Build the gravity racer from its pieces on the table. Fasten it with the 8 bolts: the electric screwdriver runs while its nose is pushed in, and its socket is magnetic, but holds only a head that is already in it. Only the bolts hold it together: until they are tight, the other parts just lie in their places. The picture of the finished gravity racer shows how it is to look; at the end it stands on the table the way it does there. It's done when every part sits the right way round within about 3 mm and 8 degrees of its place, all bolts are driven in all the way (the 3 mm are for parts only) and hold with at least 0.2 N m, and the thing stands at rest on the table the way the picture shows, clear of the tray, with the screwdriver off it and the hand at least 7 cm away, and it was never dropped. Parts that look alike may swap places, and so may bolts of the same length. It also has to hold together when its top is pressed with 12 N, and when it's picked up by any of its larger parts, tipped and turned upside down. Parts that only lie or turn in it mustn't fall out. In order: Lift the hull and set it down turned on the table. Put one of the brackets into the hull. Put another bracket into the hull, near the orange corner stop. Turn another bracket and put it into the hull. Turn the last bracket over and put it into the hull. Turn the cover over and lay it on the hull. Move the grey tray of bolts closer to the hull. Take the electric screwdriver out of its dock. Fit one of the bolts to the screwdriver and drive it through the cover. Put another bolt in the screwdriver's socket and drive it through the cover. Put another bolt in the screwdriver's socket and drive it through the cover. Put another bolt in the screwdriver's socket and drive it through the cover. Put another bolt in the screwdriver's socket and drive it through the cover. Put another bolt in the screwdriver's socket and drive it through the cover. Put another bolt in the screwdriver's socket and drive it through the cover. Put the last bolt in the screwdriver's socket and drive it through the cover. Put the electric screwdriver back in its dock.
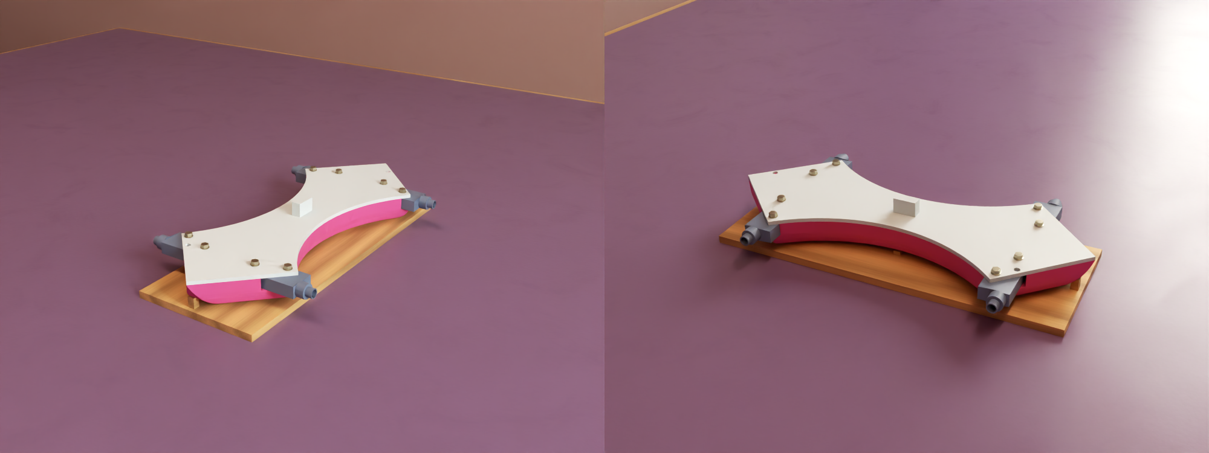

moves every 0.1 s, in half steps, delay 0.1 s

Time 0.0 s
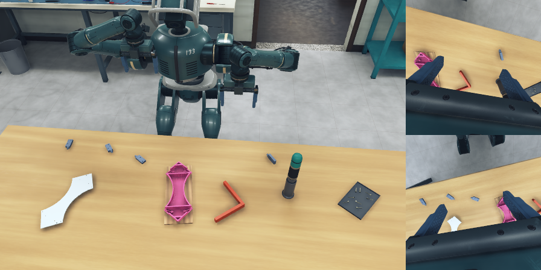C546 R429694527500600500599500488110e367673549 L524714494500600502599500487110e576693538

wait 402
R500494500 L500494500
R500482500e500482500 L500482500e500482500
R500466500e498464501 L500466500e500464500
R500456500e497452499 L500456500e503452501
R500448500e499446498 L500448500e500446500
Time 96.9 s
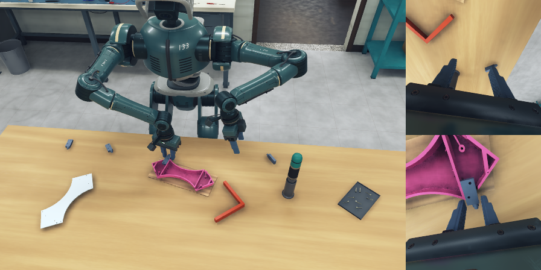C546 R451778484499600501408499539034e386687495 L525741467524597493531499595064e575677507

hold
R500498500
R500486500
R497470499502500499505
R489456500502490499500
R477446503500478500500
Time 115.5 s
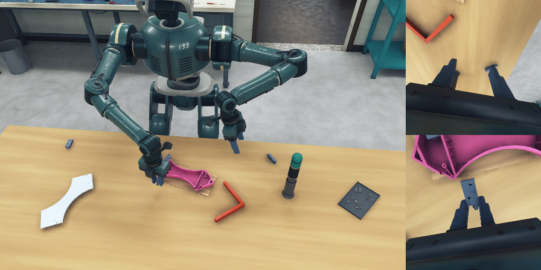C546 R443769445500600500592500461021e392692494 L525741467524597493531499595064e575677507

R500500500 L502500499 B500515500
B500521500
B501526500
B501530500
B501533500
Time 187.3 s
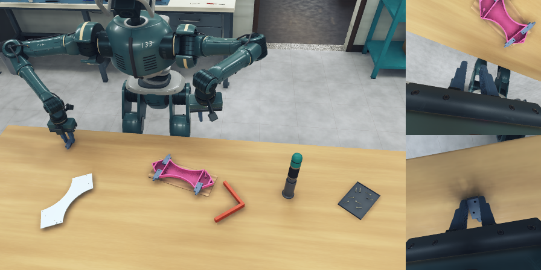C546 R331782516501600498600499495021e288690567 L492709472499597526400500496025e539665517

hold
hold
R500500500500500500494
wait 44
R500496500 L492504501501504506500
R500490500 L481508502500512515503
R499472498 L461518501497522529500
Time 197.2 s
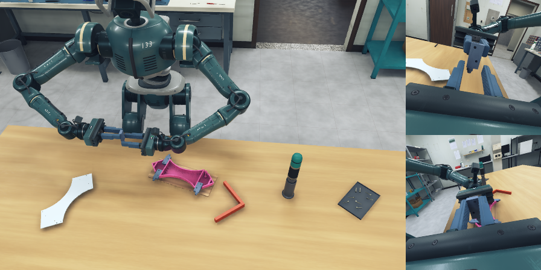C546 R411730476599500487487500401021e304711533 L410739477401497513513501599032e526723509

hold
L500500500
L502500499500500500493
hold
R500500500 L500500500500500500493
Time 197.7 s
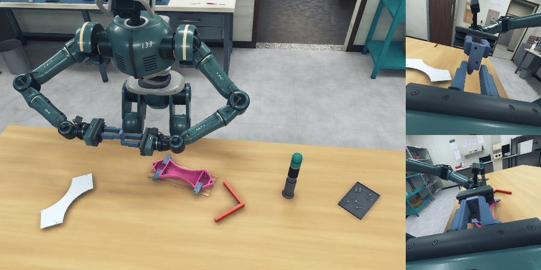C546 R411730476599500487487500401021e304711533 L410739477401497513513501599025e525723509

hold
L499500503500502500493
hold
L499500503500500500493
hold
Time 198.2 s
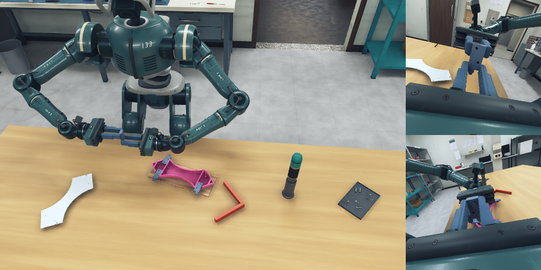C546 R411730476599500487487500401021e304711534 L409739476401497513513501599021e525723509

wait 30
R499500498500502500506
hold
R499500498500502500514
R499500498500502500510
hold
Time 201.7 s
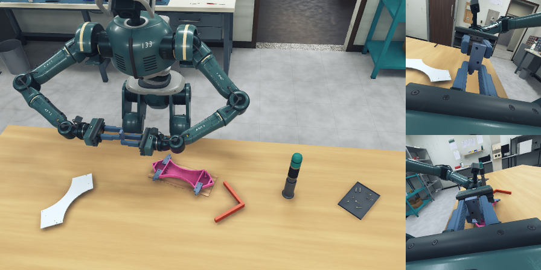C546 R411730476599500487487501401031e304711534 L409739477401497513513501599021e525723509

hold
R502500499500500500506
hold
R500500500
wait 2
R496500502
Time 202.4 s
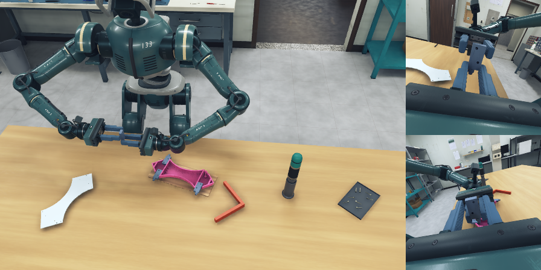C546 R411730476599500487487501401037e304711534 L409739477401497513513501599021e525723509

R488500503 L502500499
R472500505 L506502498503500497500e505484496
R455500506499498503500 L516506497506500489500
R442504507499500513500 L539516494515498474500
R440508508502500525500 L561526491526496459500
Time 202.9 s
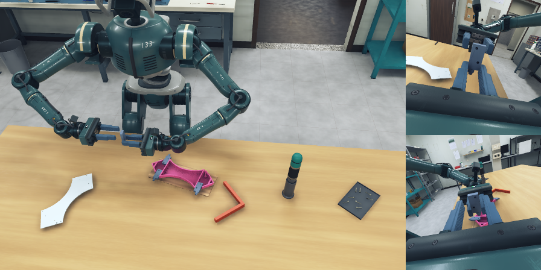C546 R405730477599501487487500401037e301709537 L411740476401500513513498599021e527720508

R447512509503498542500e475422517 L584532488532492447500
R455518511504498555500 L597536487536488441500
R454518509502500562500 L601536487538484441500
R447520509504500566500 L601536487535480439500
R442518512504500566500 L601536487531476439500
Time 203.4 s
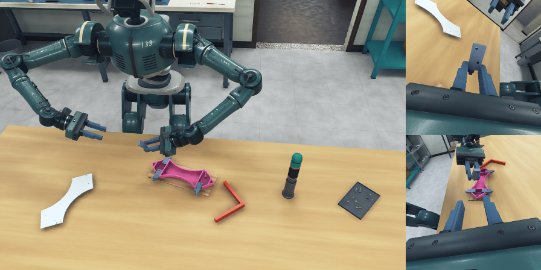C546 R391734480590541488488497401037e295690542 L434748473410543510494466594021e538697510

R436516512504498566500e511414500 L601536487528470438500
R424516515502496566500e510432504 L601536487526466439500
R411516516501494565500e504466509 L601534487524464440500e504470509
R403518517503494564500 L604532489520462439500e507490512
R398516520505494563500e499490507 L606530490514460440500
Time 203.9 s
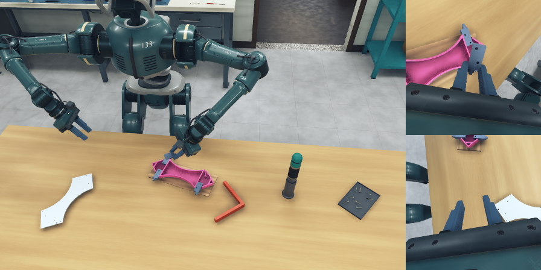C546 R371739484551586491493494400037e296672544 L461757470444583505447460575021e541682514

R396512522504492561500 L607528491510458441500e505496507
R400508521503492559500e498496501 L598524491505458446500
R408506519506492560500 L584532493502464454500e498512494
R419504515506494556500 L560532492500476465500e496520491
R443504509505496543500e512494482 L533530497500486480500
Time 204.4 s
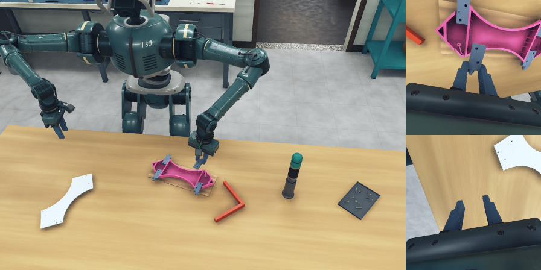C546 R344742490497600496502496400037e296669545 L488764467490599499411491545021e542681516

R466502506505496528500 L511520500
R483502505504498514500e502510490 L501510502
L500502500
hold
R502502499
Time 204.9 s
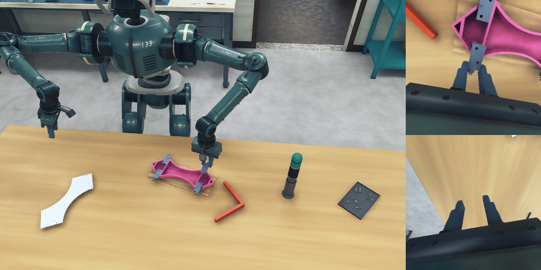C546 R335742491474597499505500400037e297669543 L492769467499600499408499539021e542684515

hold
hold
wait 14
L500502500
L503508501
L505516502499500498500
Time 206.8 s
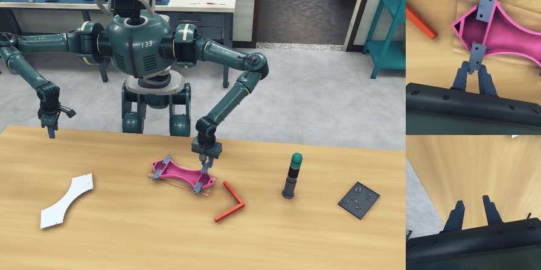C546 R335743491475597499505500400037e297669543 L492769467499600499408499539021e542684515

L505522502497500499500
L503524503
L503522501
L500518500
L498512501
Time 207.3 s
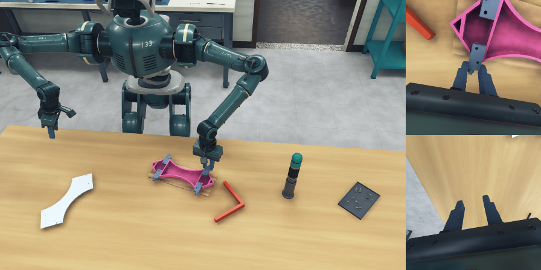C546 R335743491475597499505500400037e297669543 L493775468499600498408500539021e541686514

L498508501
hold
L500502500
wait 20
L500502500498500501500
hold
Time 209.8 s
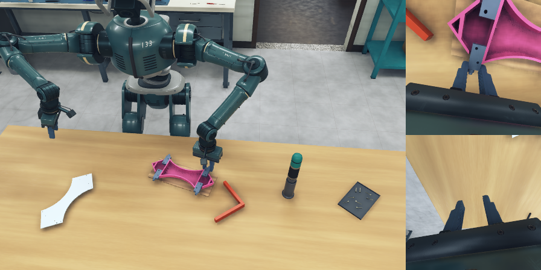C546 R335743491475597499505500400037e297669543 L493777468499600498408500539021e541687514

hold
hold
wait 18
L499500498
L501500497
L501500497498502501500
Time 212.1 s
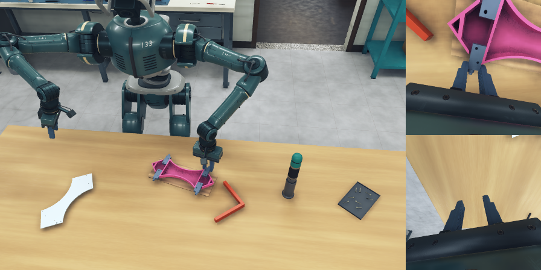C546 R335743491475597499505500400037e297669543 L493777468499600497408500539021e541687514

hold
L500500500500500500500
hold
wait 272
R500500500500502500504
R502504490497512499500
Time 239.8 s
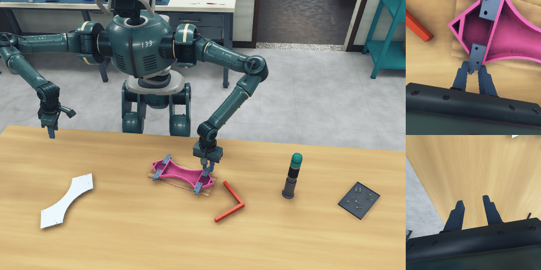C546 R335743491475597499505500400037e297669543 L493777467498600497408500540021e541687514

R507510475494524496500 L500500500500500500506
R514518455491544493500
R519524438487564490504 L500500500500500500514
R525528426485576489500 L499500498500500500508
R525530422483582490504e540510442
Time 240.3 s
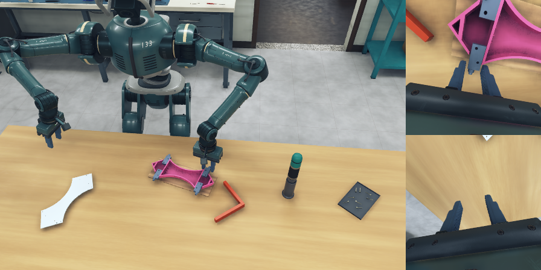C546 R338747479480598500465493407045e301670535 L493777467499600497408500540035e541687514

R525532420485584491500 L500500500
R525532422486584488503 L501496502
R525530422486584488500 L500486500
R525530422489584489504 L498474501e504486505
R525530422492584491500 L491460504
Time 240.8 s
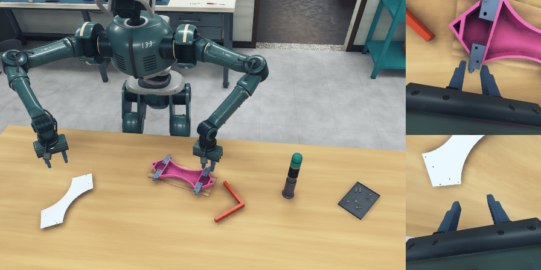C546 R345755457489599501408491462056e312676520 L493775467499600497408500540029e542687515

R526530424493582490503 L478452509500500500505
R525532426494580492500 L457458521
R522528428497578493500 L436470529502500499500
R517520443497560493500 L423482535502500499497e472486464
R510514463498538494500 L416490538
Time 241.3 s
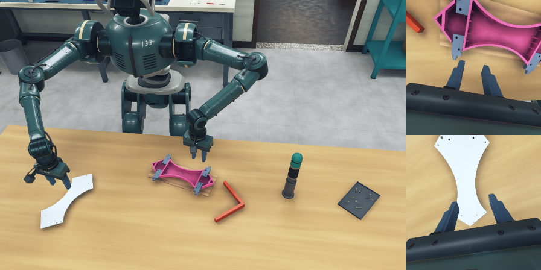C546 R352763437499600502406498535059e329685506 L482764473499600497408500540034e541683514

R506506482497520499500 L412492539502500499500
R501502493498506501504 L412494539e448492448
L415492536503498501500
L416490533503498501500
R500498500500500500497 L435492526502500499500
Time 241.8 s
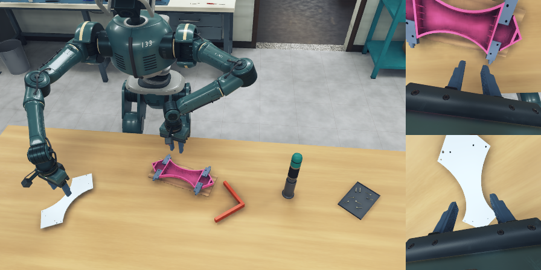C546 R353765433500600501412500547063e334689504 L458762483499600498408500539031e528681501

L460496517
L482498508
L494498502
hold
hold
hold
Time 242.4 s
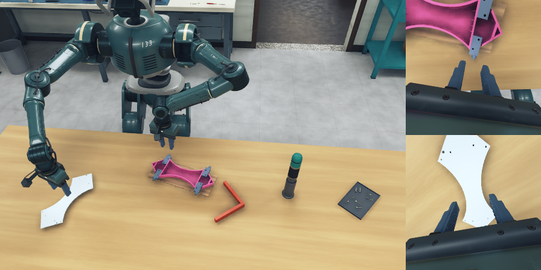C546 R353765433500600501412500547060e334689504 L451761486500600499408500539031e520680495

hold
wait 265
R500510500
R501524502
R503540501
R503552501
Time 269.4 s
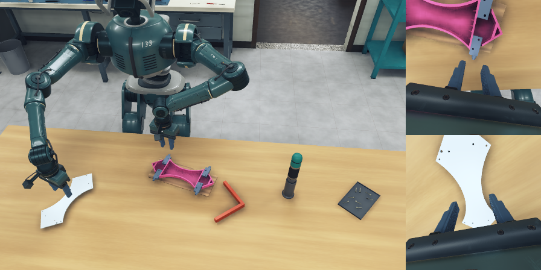C546 R353768433500600501412500547060e335690504 L451761486500600499408500539031e520680495

R503550501
R503542501498498501503
R500532500
R500522500500500500495
R500512500
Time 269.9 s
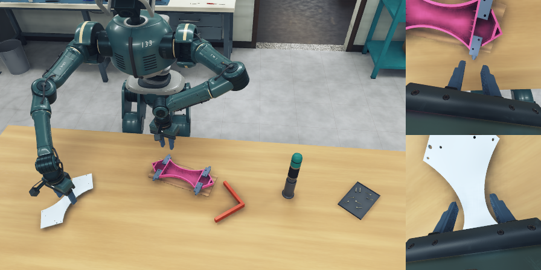C546 R353780434500600500411500546063e338697503 L451761486500600499408500539031e520680495

R500506500
R500502500500500500495
hold
R500500500500500500495
hold
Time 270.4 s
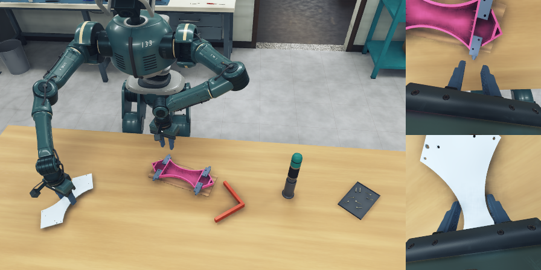C546 R353781434500600501411500546049e339699503 L451761486500600499408500539031e520680495

R500500500500500500495
hold
hold
hold
R500500500500500500495
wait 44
R500496500 L497496497502502504500
R501490502 L491486493502506514500
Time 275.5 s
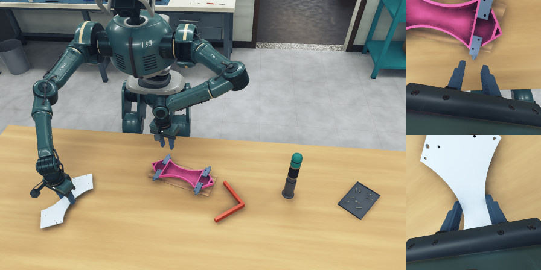C546 R353781434500600501411500546046e339699503 L451761486500600499408500539031e520680495

R501474502 L480472489501510528500
R500450500 L469456483503516542500
R503428501499500498500 L461444480503520553500e550508542
R508416508499502494500e470442511 L459436476499522559500
R520420517498504481500 L459430474496522562500e542524538
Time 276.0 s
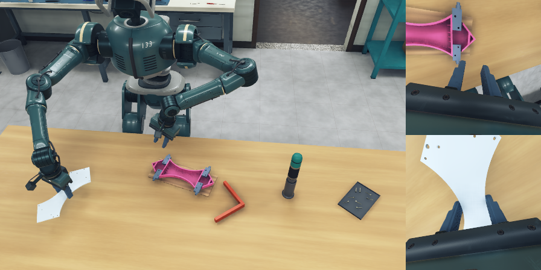C546 R354769434501600500411501546046e334692504 L443750482464593504420468551031e530682502

R543432525497508462500 L458428472494522563500
R561454537498512449500 L460432472492520564500
R570458542498514440500 L461426469490518563500
R574458547500514433500 L465426469490514563500
R577458548501512430500 L466430471487512562500
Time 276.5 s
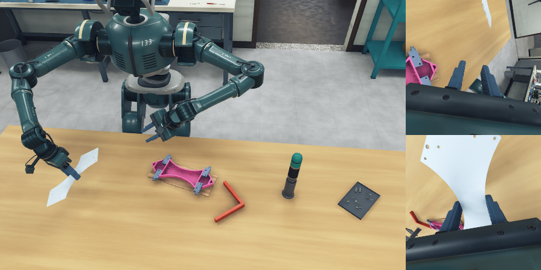C546 R368752443542591495425537554046e319685513 L432730474419558510462435566031e538690510

R576456546501512430500 L470442476488510553500
R574456542503512431500 L478458483492506538500
R573454543505510430500 L486474493495504524500
R569452545506508432500 L495490498
R568450547506506432500 L498498501
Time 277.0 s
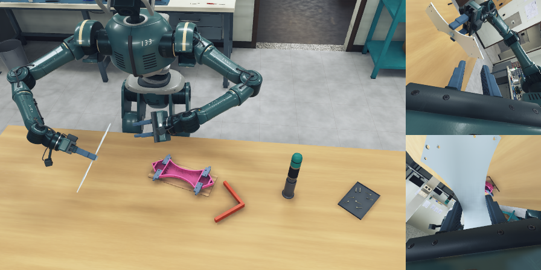C546 R389739455587548490468572562046e306698526 L427718469404526512491432573031e536700510

R567448545505504430500
R563448545508502431500e505582528
R561452546509502433500 Le501500497
R551458539506500443500
R536468528504500457500
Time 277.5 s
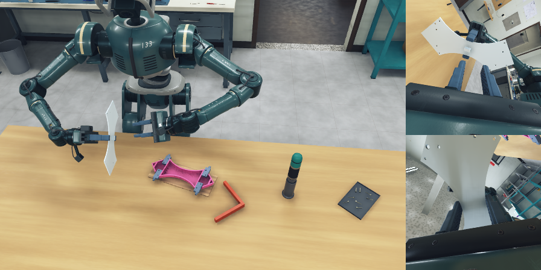C546 R406725468599489488516572567046e306719535 L427718469404525512491432573031e536701509

R520482516502500475500
R509492507
hold
hold
R500502500
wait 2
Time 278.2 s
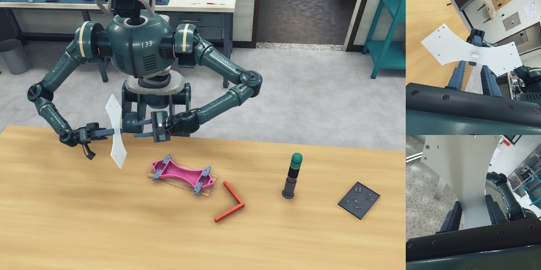C546 R409722470596474488527568568046e310727537 L427718469404526512491432573031e536701509

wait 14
L492502501
L480504504
L463510509
L450514510
L447514509
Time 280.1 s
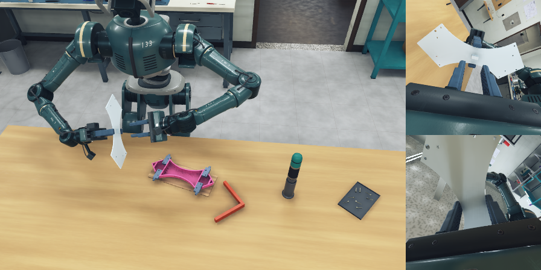C546 R409722470596474488527568568046e310727537 L422719470404525512491432573031e534701507

L449510509498502501500
L460508508
L474506505500500500495
L484504503
L492502501
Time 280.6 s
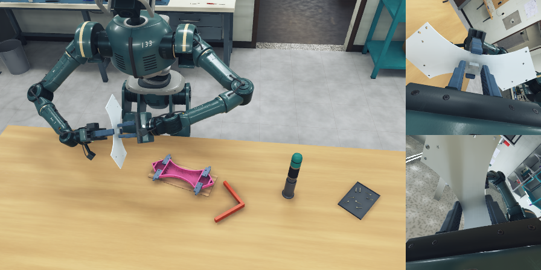C546 R409722470596474488527568568046e310727537 L410722472404525513492432573027e527704502

hold
hold
L500500500500500500494
hold
L500500500500500500495
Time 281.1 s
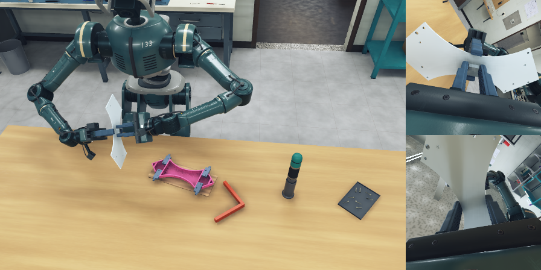C546 R409722470596474488527568568046e310727537 L409722472404525513492432573020e527704501

hold
L500500500500500500494
hold
L500500500500500500494
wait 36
R500500500499500498490
hold
R500500500500500500514
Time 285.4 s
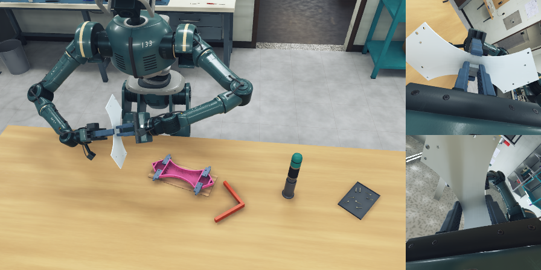C546 R409722470596474488528568568046e311728537 L409722472404526513492432573017e527704501

R500500500500500500512
hold
hold
hold
hold
hold
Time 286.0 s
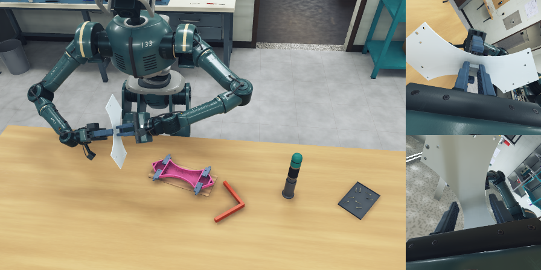C546 R409722470596474488528568568060e311728537 L409722472404525513492432573017e527704501

R496500502500500500504 L504504500501498497500
R492502501 L514512498504498490500
R477508503 L535524496506496473500
R458514505501500502500 L560538492510492457500
R441518510505498511500 L577548491511490445500e519422509
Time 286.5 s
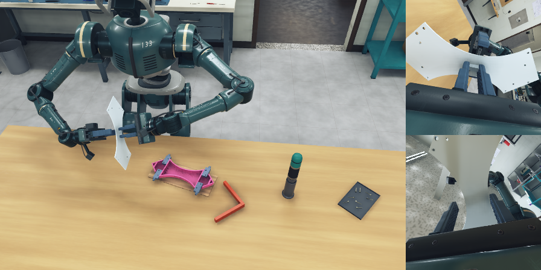C546 R407723471596474488528568568062e310727538 L413725472407534512484431571017e528700502

R427520513508496523500e453448527 L585554490511488439500
R424522519513494536500 L590556488510486437500e507434506
R427526522518492549500e448424526 L594556486510482437500
R428522524520492557500 L596550485506480439500e494444501
R428528524521494560500 L597554489506480437500
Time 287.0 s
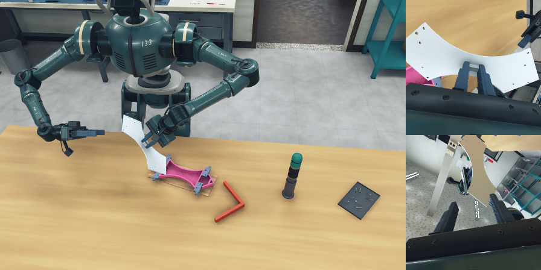C546 R389728475600500490507566575062e298712546 L436739469437577507441446560017e532682504

R425522523520496561500 L596546490502478438500
R423524524520498561500 L596548490500478439500
R422524522520500561500 L582548489499480446500
R422524520520500561500 L565546490499484457500
R420522521520502561500 L541540494499490472500
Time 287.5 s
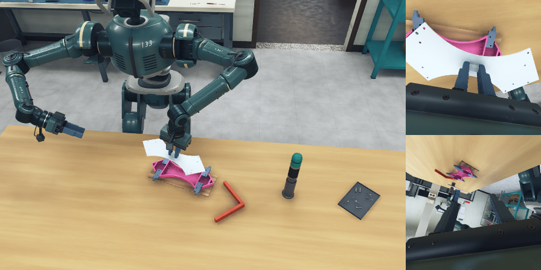C546 R368736482583556498473543586062e292695552 L461752466487599501411488543017e528673502

R417522524518504562500 L519530498499496487500
R417520524515504561500 L504516500
R422516522512504558500
R436512518510504548500 L498500501
R456510514508502534500
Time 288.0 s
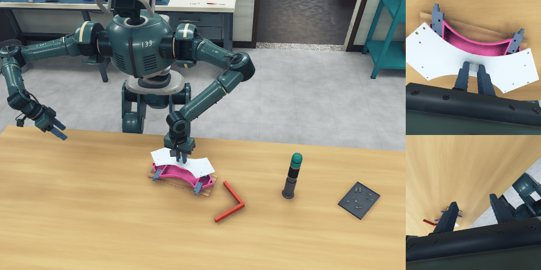C546 R345741488540591507461510592062e291688553 L467759465500600500408500539017e525674500

R476506510504500520500
hold
L500500500
hold
hold
hold
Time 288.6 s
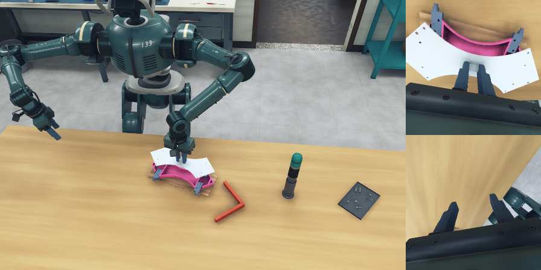C546 R339743491525596510461500592062e291687553 L467759465499600500408499539017e525674500

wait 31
L499504498
L498510496
L498522494
L497534493
L498538490
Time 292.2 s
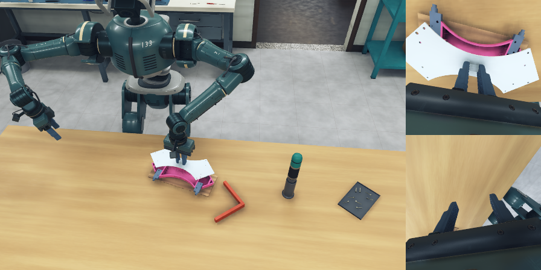C546 R339743491525596510461500592062e291687553 L466762464499600500408499539017e524675499

L498536490499502498500
L499532492
L500526496500500500500
L501516497
L500508500
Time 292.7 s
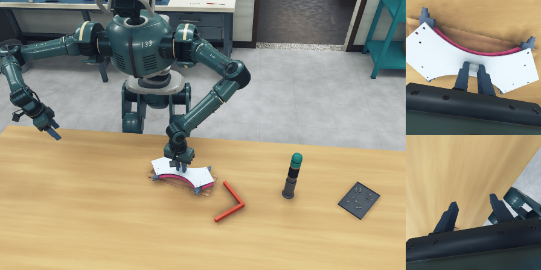C546 R339743491525596510461500592062e291687553 L466771462500600500408500539017e521680496

L498504501
hold
L500500500
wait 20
L499500503
hold
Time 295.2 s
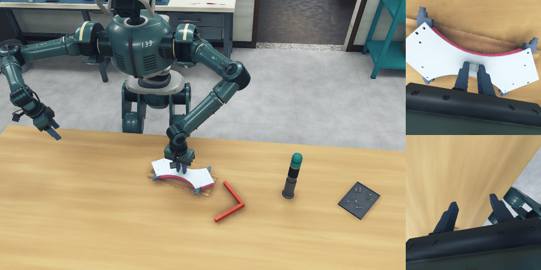C546 R339743491525596510461500592062e291687553 L466772462500600500408500539017e521680495

L500500500
hold
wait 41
L500502500
L502504499
L502506499
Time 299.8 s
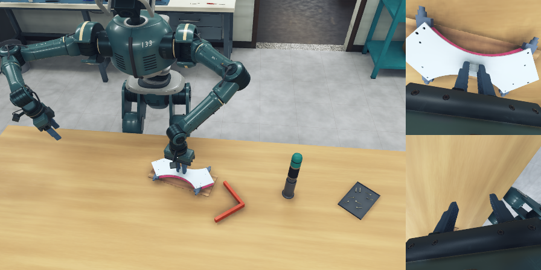C546 R339743491525596510461500592062e291687553 L466772462500600500408500539017e521681495

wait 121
L500502500500500500514
hold
L500502500500500500512
hold
hold
hold
